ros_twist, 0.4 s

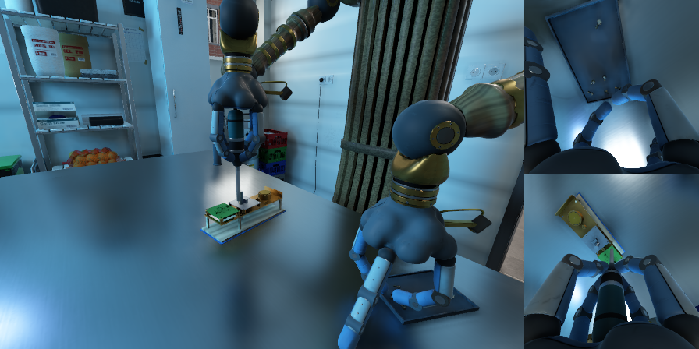R 659 35 209, 3 -2 -100, 96 28 2, 21, tips 0 -21 174, 21 0 174, 0 20 175, -20 -1 175. L 568 387 19, 0 0 -100, -9 100 0, 8, tips 0 14 163, 144 0 160, 0 -14 163, -146 0 157. Base. Camera 945 519 345, -57 -76 -32, -80 60 1

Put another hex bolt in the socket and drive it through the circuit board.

right_twist: {linear: {x: 0.005, y: -0.001, z: -0.046}, angular: {x: 0.00, y: 0.00, z: 0.00}}
right_gripper: {position: 0.006}
right_thumb: {thumb_x: 0.000, thumb_y: 0.000, thumb_z: 0.000}
right_index: {index_x: 0.000, index_y: 0.000, index_z: 0.000}
right_middle: {middle_x: 0.000, middle_y: 0.000, middle_z: 0.000}
right_ring: {ring_x: 0.000, ring_y: 0.000, ring_z: 0.000}
left_twist: {linear: {x: 0.000, y: 0.000, z: 0.000}, angular: {x: 0.00, y: 0.00, z: 0.00}}
left_gripper: {position: 0.008}
left_thumb: {thumb_x: 0.000, thumb_y: 0.000, thumb_z: 0.000}
left_index: {index_x: 0.000, index_y: 0.000, index_z: 0.000}
left_middle: {middle_x: 0.000, middle_y: 0.000, middle_z: 0.000}
left_ring: {ring_x: 0.000, ring_y: 0.000, ring_z: 0.000}
cmd_vel: {linear: {x: 0.000, y: 0.000}, angular: {z: 0.000}}
